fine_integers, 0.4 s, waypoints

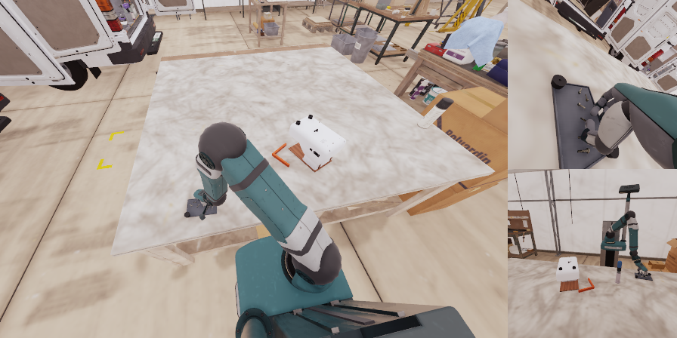R 419 345 10, 3 3 -100, 74 67 5, 3, tips 18 34 107, 18 61 108, 6 43 73. Base. Camera 13 161 801, 59 -10 -80, -17 -99 0
41852,34523,1025,12695,28536,684,324,1756,3381,10653,1827,6061,10825,633,4349,7289,0,0,0

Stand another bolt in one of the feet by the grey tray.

41718,34760,-10,12552,28604,661,381,1761,3338,10662,1823,6082,10822,632,4375,7364,-2,1,-1
